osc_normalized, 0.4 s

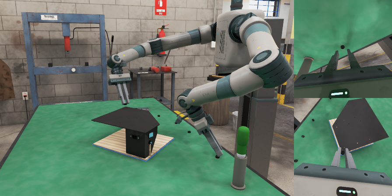R 673 82 155, -27 47 -84, 86 50 0, 17. L 253 452 35, -52 14 -84, -26 -97 0, 36. Base. Camera 579 1355 486, -2 -97 -24, -100 2 0

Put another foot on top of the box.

[-0.015, 0.020, -0.011, 0.000, 0.000, 0.000, 0.83, -0.002, 0.000, -0.002, 0.000, 0.000, 0.000, 0.44, 0.000, 0.000, 0.000]
